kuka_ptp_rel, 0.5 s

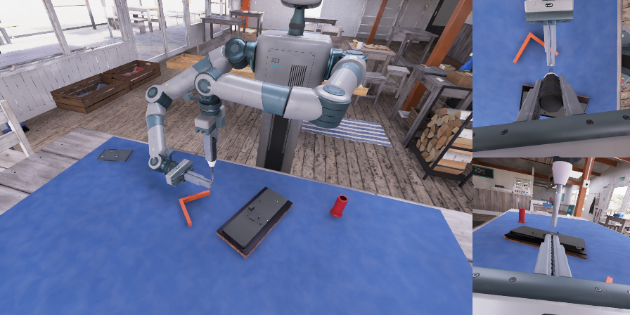R joints 34 58 -72 86 -4 55 -129, 523 -212 91, 17 98 0, 98 -17 0, 2. L joints 88 -9 -84 82 -93 96 -3, 526 -194 247, 0 0 -100, -100 6 0, 32. Torso joints 732. Base. Camera 1121 57 726, -77 -20 -61, -29 96 4

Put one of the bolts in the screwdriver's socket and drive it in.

R: PTP_REL {A1 0.62, A2 0.00, A3 0.16, A4 2.12, A5 -0.33, A6 -2.16, A7 1.05}
R: GRIP(5.3)
L: GRIP(22.2)
